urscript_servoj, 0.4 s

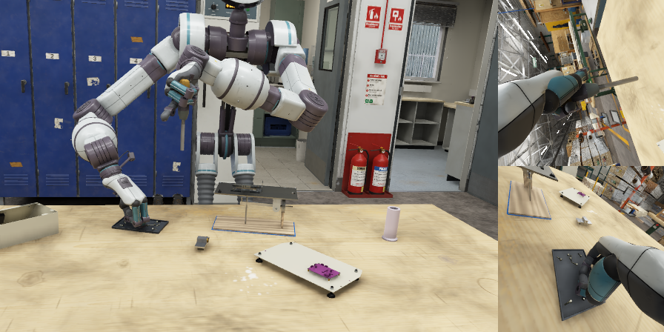R joints 29 49 -20 92 71 -56 -25, 642 -376 1, -7 10 -99, 82 57 0, 0, tips 24 49 133, 28 67 135, 8 54 93. L joints 80 2 -68 95 -6 -83 -7, 790 -208 397, 77 49 -41, -55 83 -5, 0, tips 85 -118 98, 31 -41 87, 8 -44 69. Torso joints 519. Base. Camera 1966 -312 532, -95 20 -24, 19 98 6
servoj([0.5079, 0.8557, -0.3489, 1.6014, 1.2441, -0.9732, -0.4328]) # right
rq_move(255) # right
set_thumb([0.024, 0.049, 0.133]) # right
set_index([0.028, 0.067, 0.135]) # right
set_middle([0.008, 0.054, 0.093]) # right
servoj([1.3902, 0.0350, -1.1807, 1.6570, -0.1102, -1.4541, -0.1261]) # left
rq_move(255) # left
set_thumb([0.085, -0.118, 0.098]) # left
set_index([0.031, -0.041, 0.087]) # left
set_middle([0.008, -0.044, 0.069]) # left
set_torso([0.519])
set_base([0.000, 0.000, 0.0000])

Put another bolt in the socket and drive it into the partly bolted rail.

servoj([0.5066, 0.8550, -0.3500, 1.5999, 1.2431, -0.9724, -0.4340]) # right
rq_move(254) # right
set_thumb([0.025, 0.052, 0.131]) # right
set_index([0.029, 0.063, 0.133]) # right
set_middle([0.008, 0.053, 0.089]) # right
servoj([1.3909, 0.0342, -1.1772, 1.6571, -0.1057, -1.4553, -0.1267]) # left
set_thumb([0.083, -0.118, 0.098]) # left
set_index([0.032, -0.042, 0.081]) # left
set_middle([0.007, -0.049, 0.068]) # left
